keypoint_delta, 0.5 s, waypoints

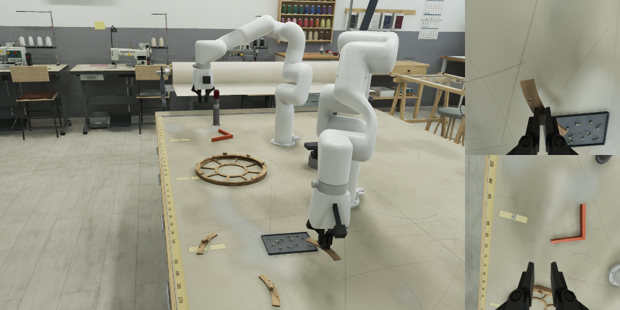R -141 414 1906, 0 100 0, 89 0 45, 24. L 263 569 872, 0 100 0, -100 0 -6, 7. Camera 645, 1 35 93, 100 -2 0

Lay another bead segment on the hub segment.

R500500500 L375482641510500512490501488
